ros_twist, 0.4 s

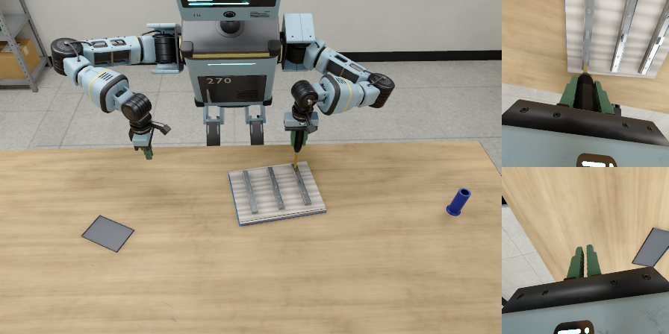R 415 -297 912, 0 0 -100, 100 -2 0, 7. L 380 232 925, -1 0 -100, 0 -100 0, 29. Base. Camera 1385 19 1871, -68 3 -73, 4 100 0

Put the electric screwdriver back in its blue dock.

right_twist: {linear: {x: 0.000, y: 0.000, z: 0.000}, angular: {x: 0.00, y: 0.00, z: 0.00}}
right_gripper: {position: 0.009}
left_twist: {linear: {x: 0.000, y: 0.000, z: 0.000}, angular: {x: 0.00, y: 0.00, z: 0.00}}
left_gripper: {position: 0.000}
cmd_vel: {linear: {x: 0.000, y: 0.000}, angular: {z: 0.000}}
